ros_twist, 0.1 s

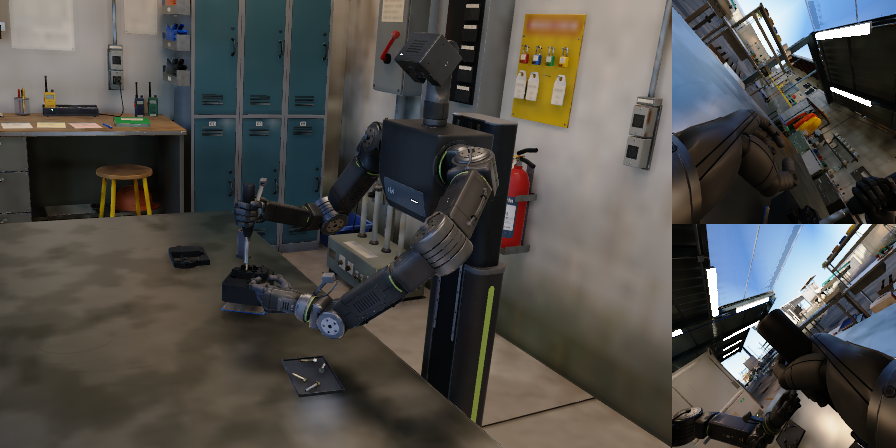R 483 -93 259, -25 96 7, 96 24 17, 0, tips 31 54 85, 16 29 61, 5 28 61, -7 24 58, -18 23 57. L 534 86 157, 7 -98 20, -100 -7 2, 8, tips 14 -24 90, 15 -55 92, 5 -36 62, -8 -34 55, -18 -33 50. Base. Camera 1020 1390 699, -43 -86 -28, -90 43 6

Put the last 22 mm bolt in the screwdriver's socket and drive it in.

right_twist: {linear: {x: -0.003, y: -0.002, z: -0.005}, angular: {x: 0.00, y: 0.00, z: 0.00}}
right_gripper: {position: 0.000}
right_thumb: {thumb_x: 0.000, thumb_y: 0.000, thumb_z: 0.000}
right_index: {index_x: 0.000, index_y: 0.000, index_z: 0.000}
right_middle: {middle_x: 0.000, middle_y: 0.000, middle_z: 0.000}
right_ring: {ring_x: 0.000, ring_y: 0.000, ring_z: 0.000}
right_little: {little_x: 0.000, little_y: 0.000, little_z: 0.000}
left_twist: {linear: {x: 0.000, y: 0.000, z: 0.000}, angular: {x: 0.00, y: 0.00, z: 0.00}}
left_gripper: {position: 0.008}
left_thumb: {thumb_x: 0.000, thumb_y: 0.000, thumb_z: 0.000}
left_index: {index_x: 0.000, index_y: 0.000, index_z: 0.000}
left_middle: {middle_x: 0.000, middle_y: 0.000, middle_z: 0.000}
left_ring: {ring_x: 0.000, ring_y: 0.000, ring_z: 0.000}
left_little: {little_x: 0.000, little_y: 0.000, little_z: 0.000}
cmd_vel: {linear: {x: 0.000, y: 0.000}, angular: {z: 0.00}}
